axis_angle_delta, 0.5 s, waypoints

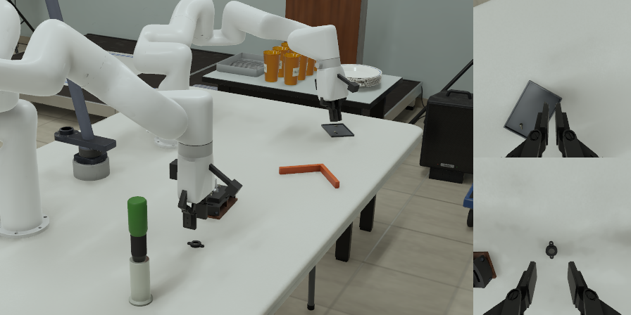R 463 -205 80, 0 0 -100, 9 -100 0, 46. L 470 649 75, 25 -11 -96, -37 -93 1, 9. Camera 1199 -1410 786, -43 82 -37, 88 47 2

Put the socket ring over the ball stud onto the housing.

right rotation: 0.67 0.54 0.51 0.1
left position: 0.1 1.5 -0.1; rotation: 0.27 -0.53 -0.80 0.8; gripper: 1.0
